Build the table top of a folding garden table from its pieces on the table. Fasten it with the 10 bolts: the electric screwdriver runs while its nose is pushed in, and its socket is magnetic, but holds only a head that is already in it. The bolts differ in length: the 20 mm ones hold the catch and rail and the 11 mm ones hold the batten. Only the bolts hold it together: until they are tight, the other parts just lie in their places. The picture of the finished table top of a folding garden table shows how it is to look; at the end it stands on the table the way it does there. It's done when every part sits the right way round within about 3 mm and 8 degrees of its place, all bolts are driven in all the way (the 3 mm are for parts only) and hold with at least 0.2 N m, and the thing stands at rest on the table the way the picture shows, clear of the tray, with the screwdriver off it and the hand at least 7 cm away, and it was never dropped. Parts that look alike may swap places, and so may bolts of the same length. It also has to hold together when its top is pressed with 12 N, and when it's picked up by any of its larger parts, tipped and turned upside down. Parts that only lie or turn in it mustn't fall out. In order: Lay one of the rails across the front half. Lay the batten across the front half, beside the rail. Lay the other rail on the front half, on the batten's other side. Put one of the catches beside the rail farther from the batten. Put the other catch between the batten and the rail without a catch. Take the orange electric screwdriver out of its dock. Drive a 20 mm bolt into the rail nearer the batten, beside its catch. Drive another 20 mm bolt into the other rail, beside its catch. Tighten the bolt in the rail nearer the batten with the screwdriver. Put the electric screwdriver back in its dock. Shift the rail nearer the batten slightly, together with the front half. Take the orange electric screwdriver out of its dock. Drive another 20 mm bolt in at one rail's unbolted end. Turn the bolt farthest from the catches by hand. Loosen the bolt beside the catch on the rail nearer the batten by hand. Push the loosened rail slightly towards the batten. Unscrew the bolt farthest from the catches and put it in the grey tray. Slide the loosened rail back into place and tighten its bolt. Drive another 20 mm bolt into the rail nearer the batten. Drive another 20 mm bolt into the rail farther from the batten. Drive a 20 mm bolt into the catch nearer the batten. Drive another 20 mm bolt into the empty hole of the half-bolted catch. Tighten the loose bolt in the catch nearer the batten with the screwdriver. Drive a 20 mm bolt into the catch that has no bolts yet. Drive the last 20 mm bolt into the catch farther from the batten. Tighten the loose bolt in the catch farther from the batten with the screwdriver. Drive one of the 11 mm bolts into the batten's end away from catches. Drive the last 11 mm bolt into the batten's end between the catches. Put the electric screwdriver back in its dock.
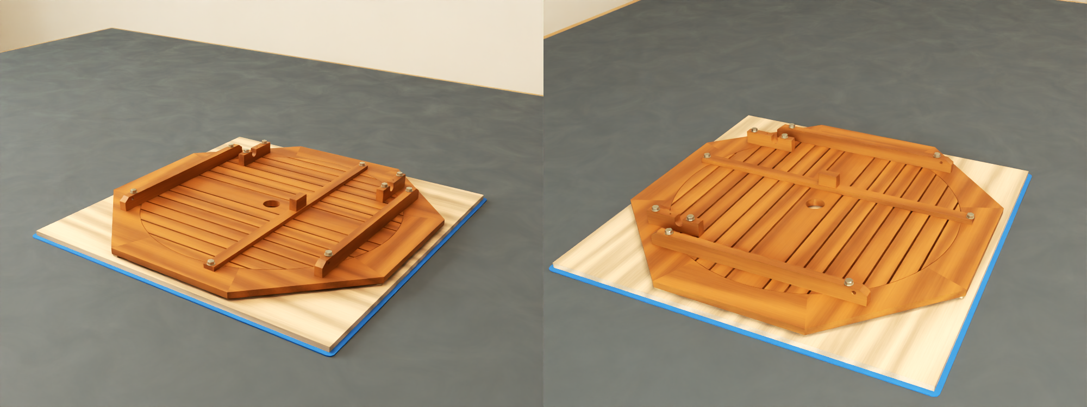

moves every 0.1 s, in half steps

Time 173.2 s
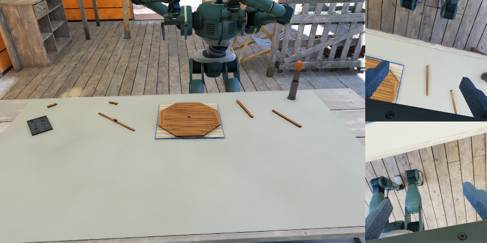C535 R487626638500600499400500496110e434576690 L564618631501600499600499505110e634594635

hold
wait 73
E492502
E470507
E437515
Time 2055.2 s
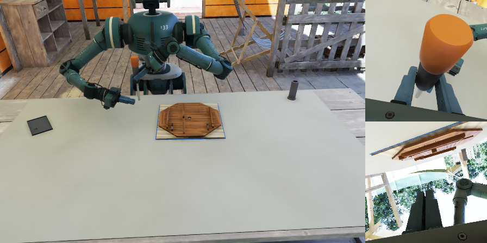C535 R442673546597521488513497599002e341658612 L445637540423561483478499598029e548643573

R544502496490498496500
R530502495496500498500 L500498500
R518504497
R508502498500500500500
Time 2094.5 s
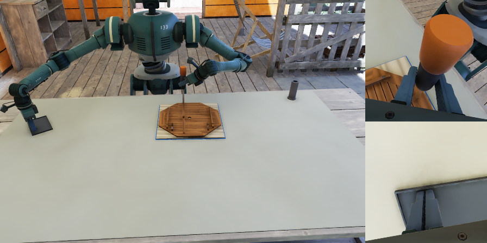C535 R314702530500600500439500579002e336641602 L497666583437561549561500579029e580651612

hold
hold
L500506500
hold
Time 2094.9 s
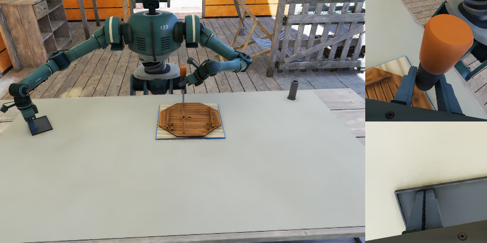C535 R314702530500600500439500579002e336641602 L497666583437561549561499579029e580651612

L500508500
hold
hold
hold
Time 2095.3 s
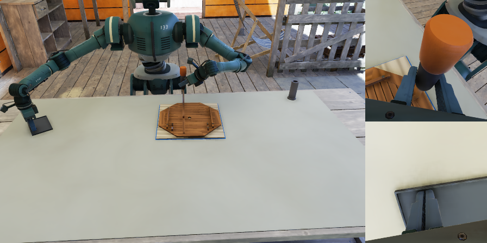C535 R314702530500600500439500579002e336641602 L497667583437561549561499579029e580651613

hold
hold
L500508500
hold
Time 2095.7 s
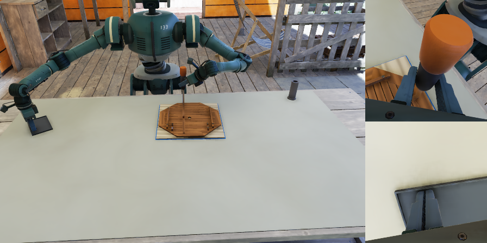C535 R314702530500600500439500579002e336641602 L497667583437561549561499579029e580651613

hold
hold
hold
hold
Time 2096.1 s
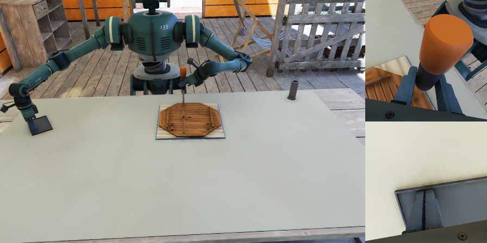C535 R314702530500600500439500579002e336641602 L497667583437561549561499579029e580651613

Le492516504
hold
hold
hold
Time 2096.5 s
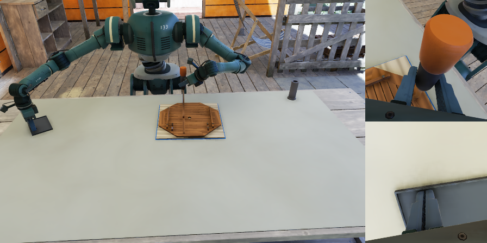C535 R314702530500600500439500579002e336641602 L497667583437561549561499579029e579653613

hold
hold
hold
hold
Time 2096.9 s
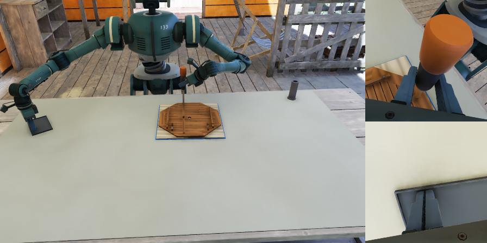C535 R314702530500600500439500579002e336641602 L497667583437561549561499579029e579653613

hold
hold
hold
hold
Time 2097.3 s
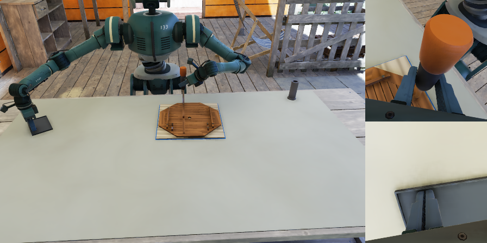C535 R314702530500600500439500579002e336641602 L497667583437561549561499579029e579653613

hold
hold
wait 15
L500506500
hold
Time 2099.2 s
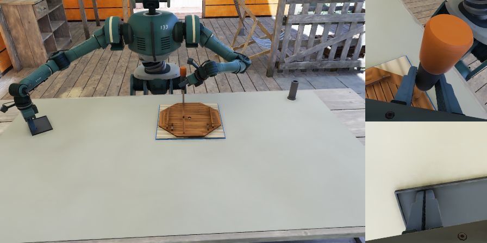C535 R314702530500600500439500579002e336641602 L497667583437561549561499579029e579653613

L500508500
hold
hold
hold
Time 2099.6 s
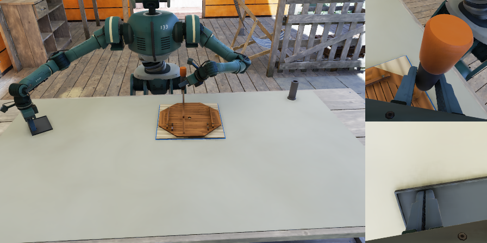C535 R314702530500600500439500579002e336641602 L497667583437561549561499579029e579653613

L500508500
hold
hold
hold
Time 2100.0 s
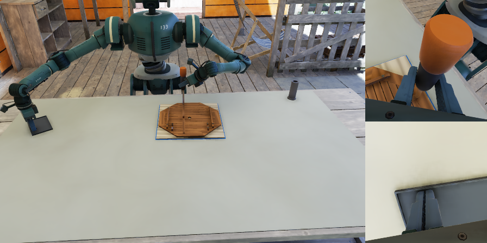C535 R314702530500600500439500579002e336641602 L497668583437561549561499579029e579653613

L500508500
hold
hold
hold
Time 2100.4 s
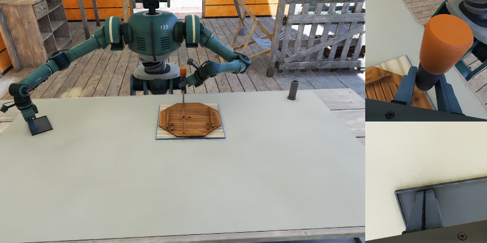C535 R314702530500600500439500579002e336641602 L497668583437561549561499579029e579653613

hold
L500508500
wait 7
L500508500
hold
hold
hold
hold
Le492514504
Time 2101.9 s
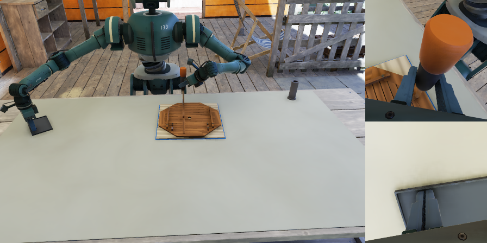C535 R314702530500600500439500579002e336641602 L497668583437561549561499579029e579653613

hold
hold
hold
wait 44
R500494498 L500500500
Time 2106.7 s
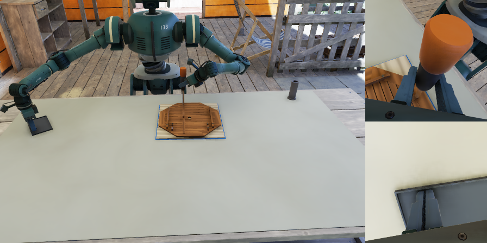C535 R314702530500600500439500579002e336641602 L497668583437561549561499579029e578654613

R502484498 L498490500
R510470500498500498500 L496474498500498500500
R522458503494500494500 L492454496500494500500
R542454506490502490500 L481442485500486500500
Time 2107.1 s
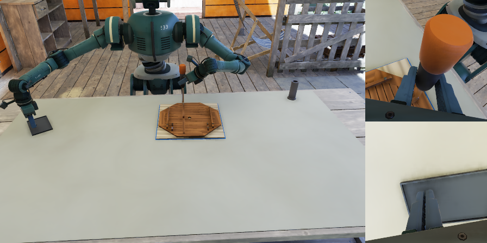C535 R316696530502600497439503579002e334639604 L496662582437561547559499580029e578653611

R562456507487502483500 L469442473500480500500
R578464508485502477500 L454446460500474502500
R590472510485504473500 L442454451500470502500
R598476513487506471500 L433464445500468502500
